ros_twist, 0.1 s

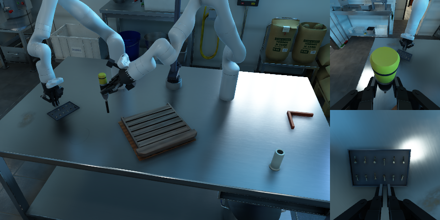R 366 -598 53, 0 0 -100, 88 -47 0, 7. L 519 -209 288, 7 -81 -59, -100 -8 -1, 31. Camera 1415 219 914, -78 -15 -61, -19 98 0

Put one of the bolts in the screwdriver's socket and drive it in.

right_twist: {linear: {x: 0.000, y: 0.000, z: 0.000}, angular: {x: 0.00, y: 0.00, z: 0.00}}
right_gripper: {position: 0.009}
left_twist: {linear: {x: 0.000, y: 0.000, z: 0.000}, angular: {x: 0.00, y: 0.00, z: 0.00}}
left_gripper: {position: 0.000}
